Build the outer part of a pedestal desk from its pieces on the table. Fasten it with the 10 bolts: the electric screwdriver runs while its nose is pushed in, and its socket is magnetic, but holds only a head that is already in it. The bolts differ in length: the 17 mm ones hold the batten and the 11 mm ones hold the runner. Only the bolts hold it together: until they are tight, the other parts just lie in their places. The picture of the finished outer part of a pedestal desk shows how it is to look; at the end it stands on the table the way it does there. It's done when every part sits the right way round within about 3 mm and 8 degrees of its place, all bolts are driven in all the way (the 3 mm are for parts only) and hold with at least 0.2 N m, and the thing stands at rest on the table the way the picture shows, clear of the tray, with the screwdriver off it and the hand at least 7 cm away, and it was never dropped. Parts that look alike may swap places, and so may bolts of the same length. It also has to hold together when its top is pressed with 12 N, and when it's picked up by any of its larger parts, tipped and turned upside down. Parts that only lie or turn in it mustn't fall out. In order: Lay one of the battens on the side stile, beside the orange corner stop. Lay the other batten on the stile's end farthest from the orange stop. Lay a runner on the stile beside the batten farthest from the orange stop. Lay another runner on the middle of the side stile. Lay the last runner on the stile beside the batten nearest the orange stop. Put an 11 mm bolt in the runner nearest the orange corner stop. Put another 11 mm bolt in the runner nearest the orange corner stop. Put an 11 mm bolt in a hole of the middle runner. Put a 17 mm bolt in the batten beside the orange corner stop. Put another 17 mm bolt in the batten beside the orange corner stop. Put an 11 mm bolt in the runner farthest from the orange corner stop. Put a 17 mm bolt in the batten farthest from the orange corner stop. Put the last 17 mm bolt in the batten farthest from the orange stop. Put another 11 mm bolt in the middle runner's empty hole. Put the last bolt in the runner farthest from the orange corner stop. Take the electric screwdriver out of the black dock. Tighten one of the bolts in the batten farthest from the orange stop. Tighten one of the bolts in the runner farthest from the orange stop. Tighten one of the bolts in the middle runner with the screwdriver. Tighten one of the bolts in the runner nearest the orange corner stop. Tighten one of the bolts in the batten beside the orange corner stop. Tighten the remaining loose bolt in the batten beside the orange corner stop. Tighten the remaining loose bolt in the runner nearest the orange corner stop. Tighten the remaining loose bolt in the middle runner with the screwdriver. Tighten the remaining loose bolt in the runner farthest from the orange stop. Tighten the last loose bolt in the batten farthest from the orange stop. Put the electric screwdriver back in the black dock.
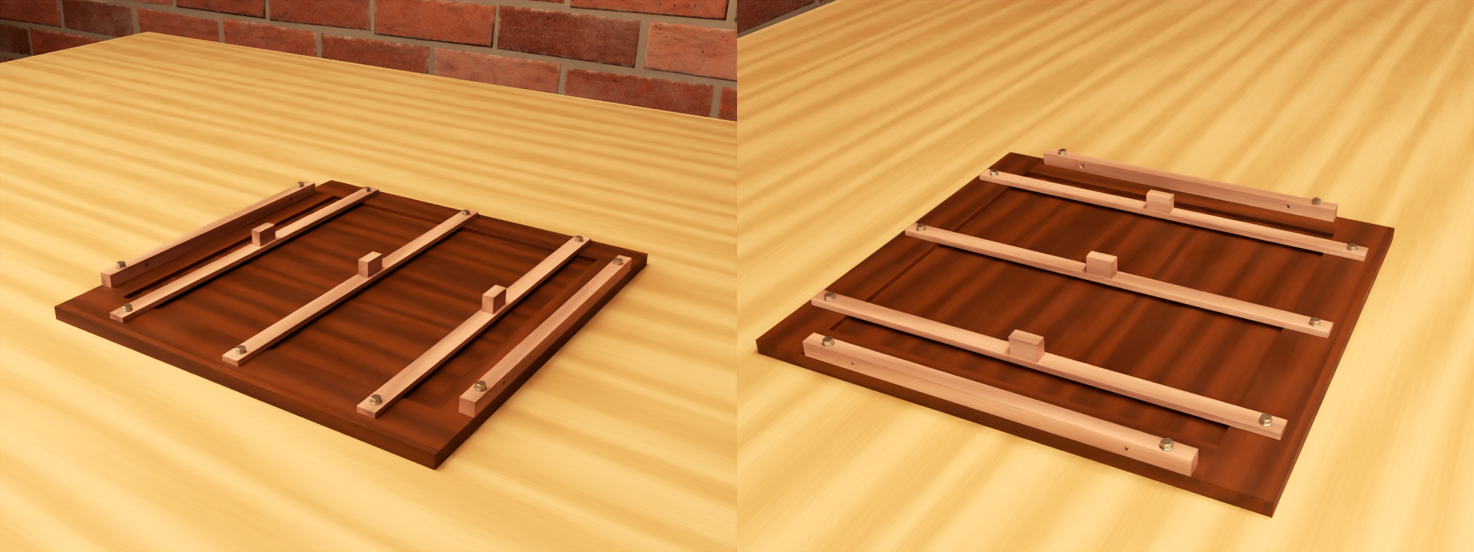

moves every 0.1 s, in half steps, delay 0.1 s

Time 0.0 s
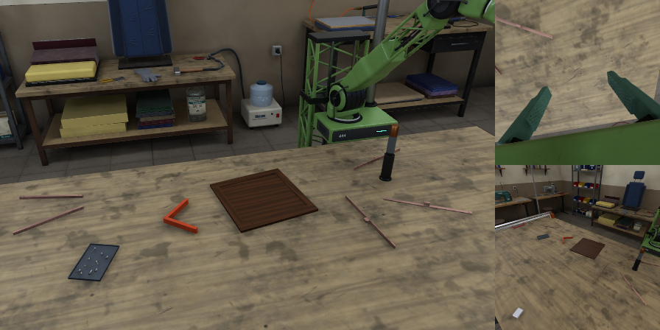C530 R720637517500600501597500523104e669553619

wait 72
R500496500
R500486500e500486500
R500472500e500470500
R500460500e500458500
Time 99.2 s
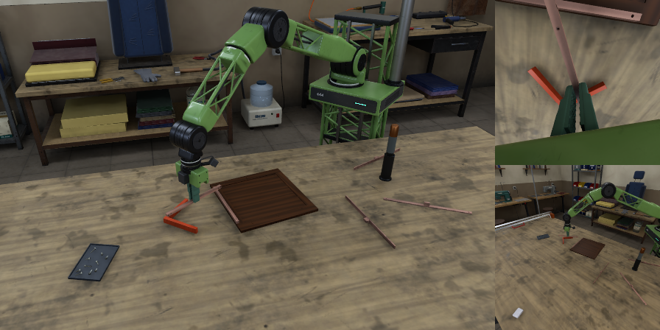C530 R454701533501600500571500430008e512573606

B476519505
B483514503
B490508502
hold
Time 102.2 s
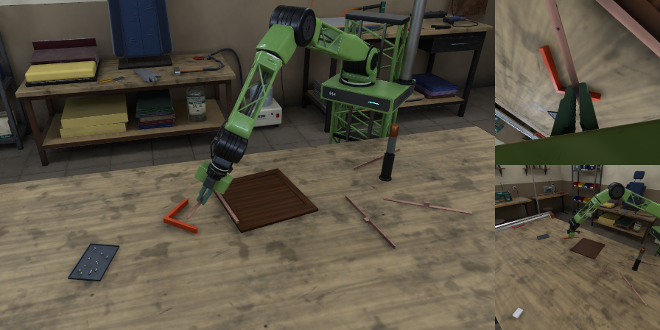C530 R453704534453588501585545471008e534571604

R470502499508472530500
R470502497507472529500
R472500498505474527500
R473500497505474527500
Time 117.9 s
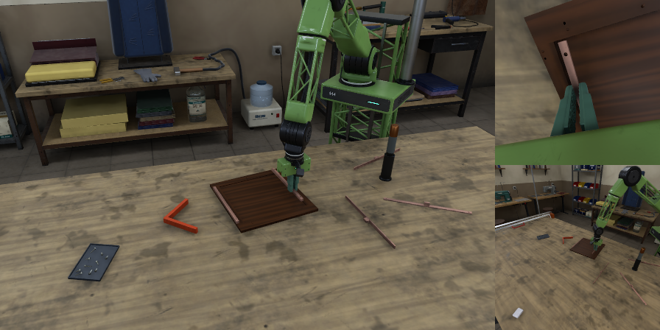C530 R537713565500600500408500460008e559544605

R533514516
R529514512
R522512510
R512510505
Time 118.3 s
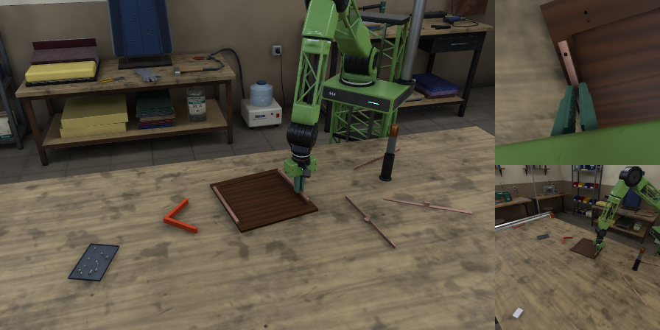C530 R544716568500600500408500460008e562544604

R505506503
R501504502
hold
R500502500
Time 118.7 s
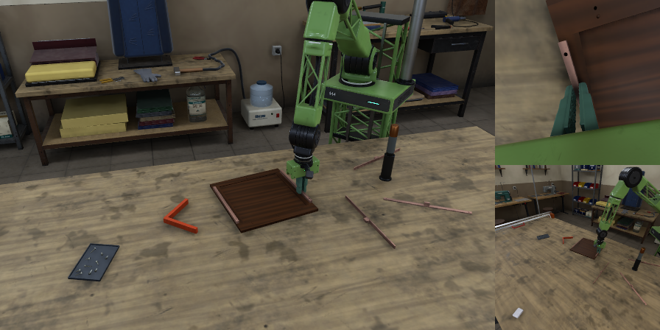C530 R545718569500600500408500460008e563545603

hold
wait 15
R500500500500500500514
R500500500500500500509
hold
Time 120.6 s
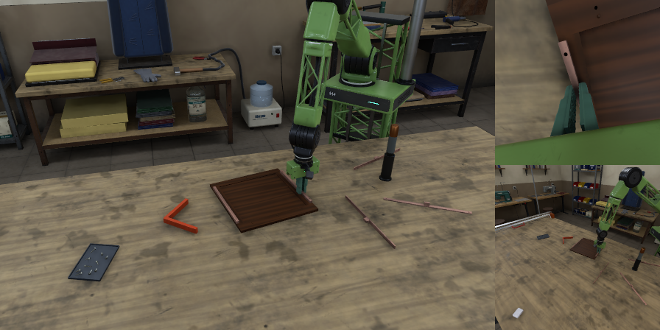C530 R545718569500600500408500460011e563545603

hold
R500498500
R500492497
R502484493500500500507
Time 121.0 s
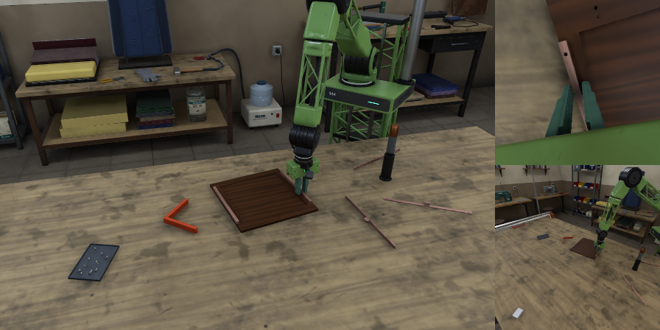C530 R545718569500600500408500460018e563545603

R507474486
R510468481500500500514
R511464477
R511470477
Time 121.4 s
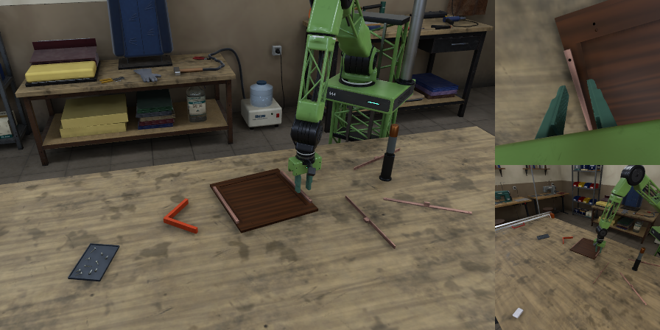C530 R547712566500600500408500460033e565542604

R508478482500500500503
R505488490
hold
hold
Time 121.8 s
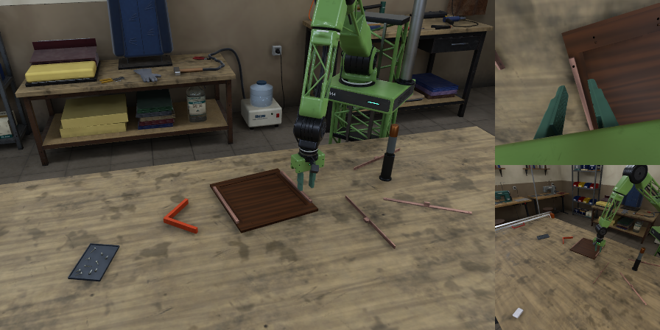C530 R548708562500600500408500460036e568539605

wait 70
R500498500
R500486500
R500472500
R500464500
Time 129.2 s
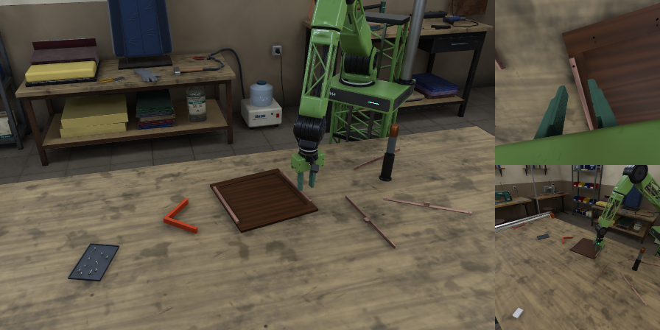C530 R548707562500600500408500460036e568538605

R500468500
R500480500
hold
R500500500
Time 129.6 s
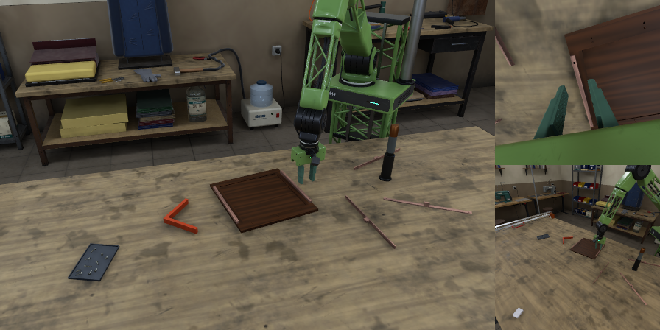C530 R548700562500600500408500460036e570533608

hold
hold
B497503507
B490509523
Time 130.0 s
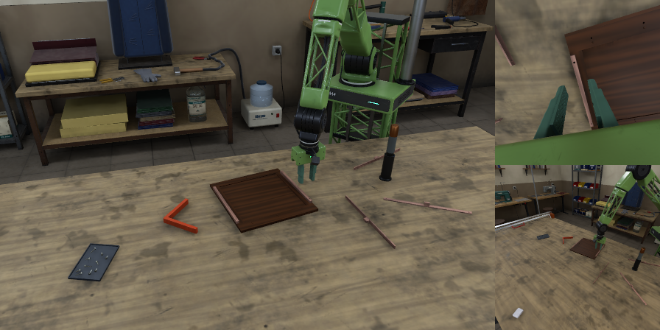C530 R548700562500600500408500460036e570533608

B481516541
B476521552
B477522551
B483517540
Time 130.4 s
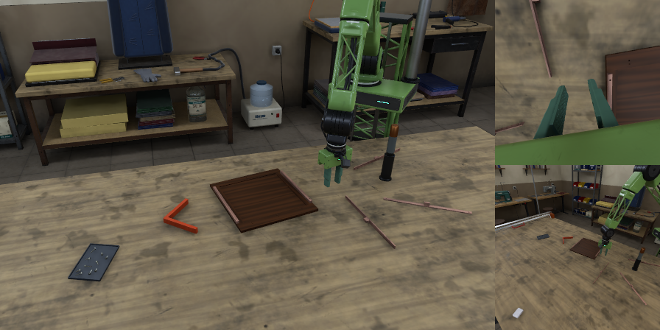C530 R576700556500600500413500451036e593533604

B492509522
hold
hold
hold
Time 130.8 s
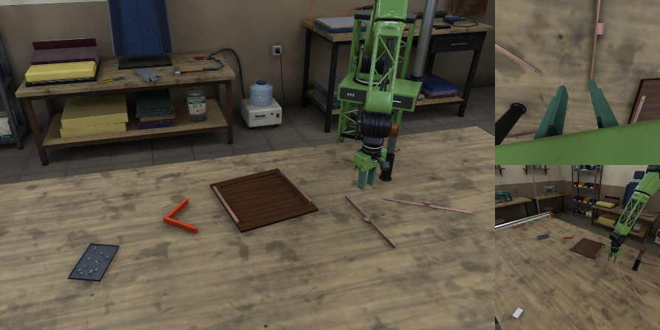C530 R598700553500600500417500444036e611533602

hold
hold
hold
hold
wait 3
